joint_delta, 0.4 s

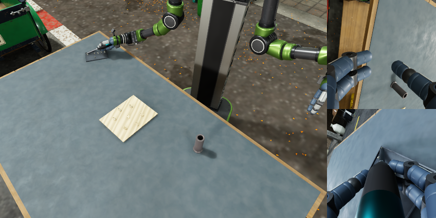R joints 90 -3 63 119 -63 14, 227 -691 55, 42 -81 -41, -71 -1 -70, 21, tips 0 -21 145, 12 17 146, -12 16 146. L joints 68 1 112 70 -86 114, 400 541 257, 54 -8 -84, 82 -15 55, 26, tips 0 22 146, 12 -21 147, -12 -21 147. Torso joints 698. Base. Camera 1194 251 992, -56 -28 -78, -44 90 0

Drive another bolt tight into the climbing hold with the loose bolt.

R504506496495499506485t500521491i500480491m500484494 L500500500500500500501t500500500i500501500m500500500 B500500500
